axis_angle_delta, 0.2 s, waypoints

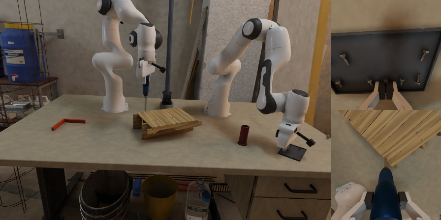R 342 -125 275, 0 0 -100, 97 -25 0, 37. L 542 582 15, 0 0 -100, 71 -71 0, 2. Camera 1473 -35 515, -94 2 -33, 0 100 5

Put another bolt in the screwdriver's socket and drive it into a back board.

right position: 0.0 0.0 -0.2; rotation: -0.38 -0.92 -0.08 0.1; gripper: 2.7
left position: 0.0 -0.1 0.7; gripper: 0.0
